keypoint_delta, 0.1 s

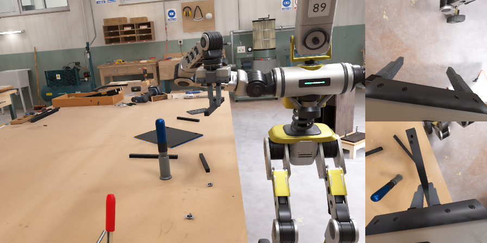R 93 237 1095, 0 100 0, 94 1 -33, 14. L 854 398 1004, 0 100 0, 39 0 92, 110. Base. Camera 521, -2 26 97, 100 8 0

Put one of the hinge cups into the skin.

R500500500513500495487500504 L500500500 B448500501
